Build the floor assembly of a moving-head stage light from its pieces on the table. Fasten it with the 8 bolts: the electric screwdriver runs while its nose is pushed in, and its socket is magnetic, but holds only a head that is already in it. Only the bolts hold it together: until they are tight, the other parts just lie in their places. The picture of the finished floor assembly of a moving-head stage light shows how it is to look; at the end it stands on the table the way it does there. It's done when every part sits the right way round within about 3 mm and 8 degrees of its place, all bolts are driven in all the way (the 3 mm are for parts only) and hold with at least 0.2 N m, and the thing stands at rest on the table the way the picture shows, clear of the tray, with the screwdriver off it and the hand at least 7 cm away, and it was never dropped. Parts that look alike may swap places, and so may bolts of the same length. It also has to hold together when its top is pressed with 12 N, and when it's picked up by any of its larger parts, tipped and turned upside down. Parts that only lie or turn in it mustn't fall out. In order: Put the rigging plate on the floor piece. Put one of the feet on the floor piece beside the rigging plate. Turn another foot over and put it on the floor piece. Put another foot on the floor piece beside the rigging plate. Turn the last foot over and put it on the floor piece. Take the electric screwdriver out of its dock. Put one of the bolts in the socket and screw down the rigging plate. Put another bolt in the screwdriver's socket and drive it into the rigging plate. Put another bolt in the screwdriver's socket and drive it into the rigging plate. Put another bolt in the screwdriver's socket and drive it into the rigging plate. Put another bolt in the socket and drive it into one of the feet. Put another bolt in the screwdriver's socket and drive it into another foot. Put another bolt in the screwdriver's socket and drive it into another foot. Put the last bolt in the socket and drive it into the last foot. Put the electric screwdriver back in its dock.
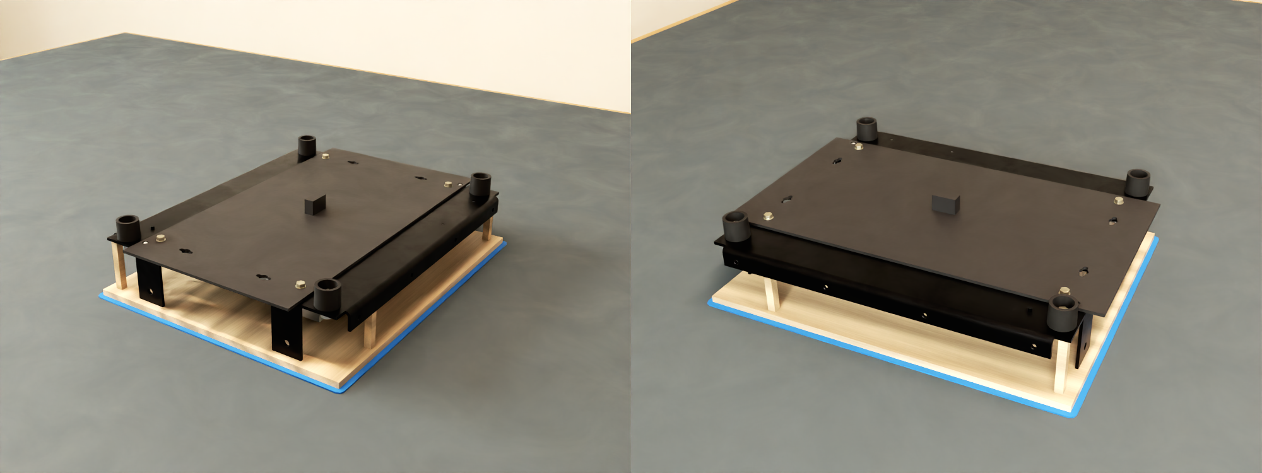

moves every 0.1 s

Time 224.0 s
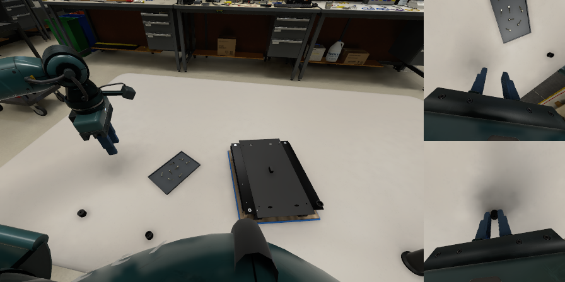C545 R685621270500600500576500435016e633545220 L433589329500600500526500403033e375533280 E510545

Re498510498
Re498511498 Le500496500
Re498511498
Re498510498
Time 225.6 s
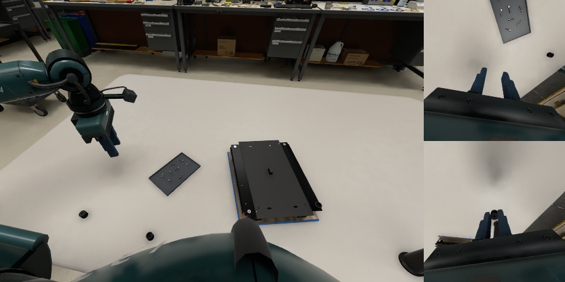C545 R657593282476597504530511405016e635525216 L435589333500600500526500404034e378532284 E510545

R452482511495522512500
R452483511495522512500
R453483511494523513500
R453483511492523514500
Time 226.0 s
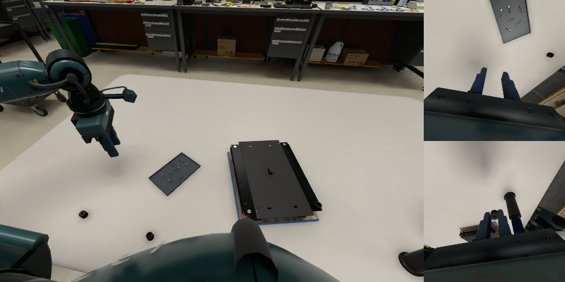C545 R639587286462592506499506400016e633519215 L435589333500600500526500404034e378532284 E510545

R454484511491522514500
R455485512491522514500
R454483513490522514500
R452482513488522515500
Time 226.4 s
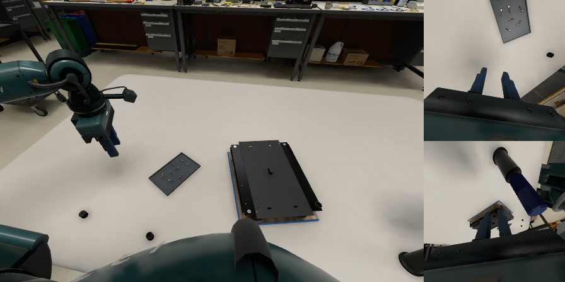C545 R615578292445583509462485409016e632516215 L435589333500600500526500404034e378532284 E510545

R453483512486522516500
R455484511486521516500
R455484511485520516500e498492507
R455484512483520516500 L502500500500500499500
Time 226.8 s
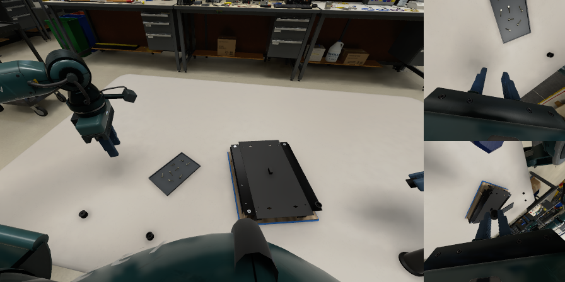C545 R595574292431572511445458428016e629515214 L433591329500600500526500403034e375534281 E510545

R454484513482519516500e497488513 L511501498499499497500
R454484513482518516500 L523503496498498493500
R456483512481517517500 L536505495498497487500
R457482512480516517500 L546506494497496482500
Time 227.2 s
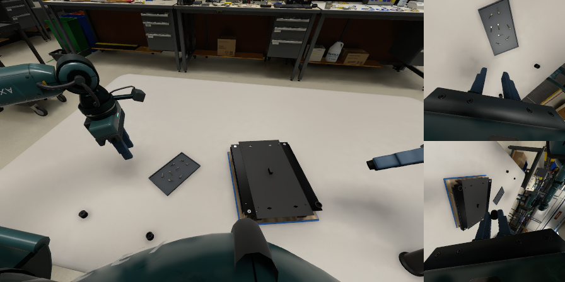C545 R572565298417555513444425465016e628510221 L445592328515599497529493405034e377534283 E510545

R457483513479515517500 L552505492495496478500
R456484514479514517500 L555503491494495475500
R457486513479512517500e490483528 L554499490493494473500
R457487512478511517500e485479533 L553494489492494471500
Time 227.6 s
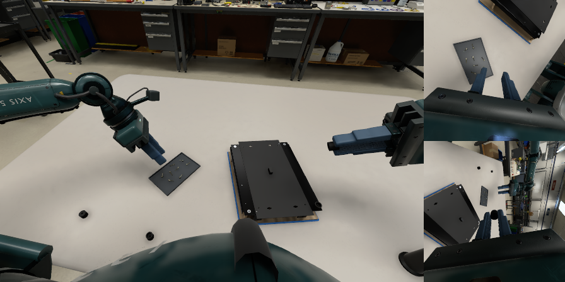C545 R552558304408537515463407503016e625504231 L469593323551586490530472409034e379537286 E510545

R455488513477510517500e484483535 L551489490491495470500
R455490513477509517500e486492536 L548484492490495470500
R455493513477508517500 L543479493490495469500
R455496513478506516500 L539474493489496469500
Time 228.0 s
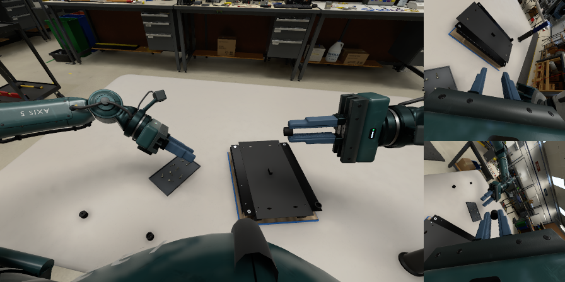C545 R535553313403519516489409540016e621499251 L492583323584553485518447417034e383541291 E510545

R457501514479505515500 L534470495489497470500
R460509514480504515500 L531467498489497470500
R468522511483502513500 L529466498489497472500
R478529508486501510500 L527469497490498476500
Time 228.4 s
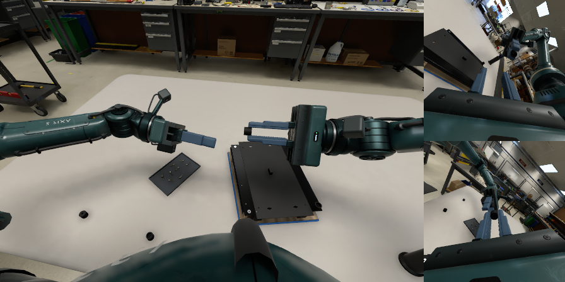C545 R519559319401503516508424565016e617508269 L506569321598511483495431428034e386551294 E510545

R490525505491501507500 L522480496494500484500
R498518502495501503500 L517491497498500492500
R501509500498501501500
hold
